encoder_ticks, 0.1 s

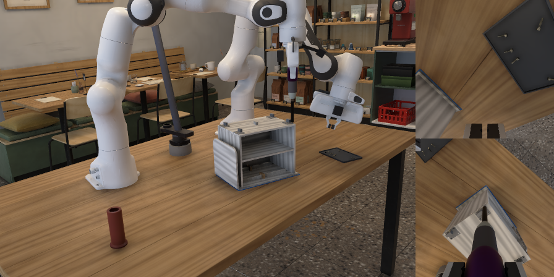R joints 49 17 -5 89 2 73 8, 530 96 1133, 0 1 -100, 58 -81 0, 36. L joints 7 14 -8 132 30 46 -79, 551 331 895, -12 -33 -94, 80 52 -29, 5. Camera 1324 -1063 1343, -70 65 -30, 69 72 -6
2603,2247,1987,3065,2067,2875,2134,36,2126,2202,1956,3554,2384,2572,1145,5

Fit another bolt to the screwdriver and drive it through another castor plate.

2603,2250,1987,3070,2067,2867,2134,27,2146,2222,1965,3585,2288,2449,1020,7
